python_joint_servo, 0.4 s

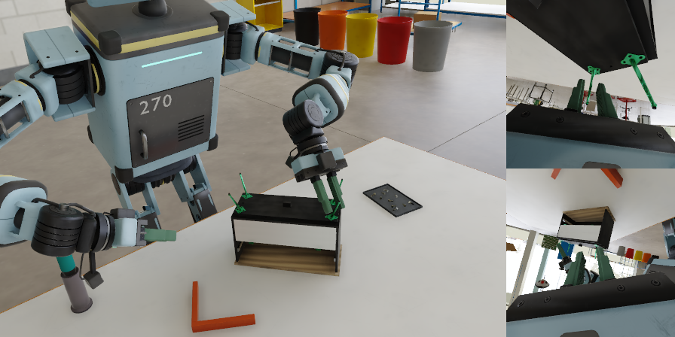R joints 83 65 -80 96 -40 57 66, 466 -235 204, 1 86 -50, -88 -23 -42, 22. L joints 92 34 -87 101 -140 64 -114, 598 105 183, 63 -17 -76, 21 98 -4, 22. Torso joints 467. Base. Camera 1137 -483 716, -72 51 -48, 61 79 -7
right.servo_j([1.454, 1.143, -1.402, 1.674, -0.698, 0.989, 1.151])
right.gripper.move(0.022)
left.servo_j([1.608, 0.590, -1.513, 1.767, -2.441, 1.115, -1.995])
left.gripper.move(0.022)
torso.move(0.467)
base.move(0.000, 0.000, 0.000)

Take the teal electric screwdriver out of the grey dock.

left.servo_j([1.633, 0.629, -1.499, 1.862, -2.422, 1.172, -1.973])
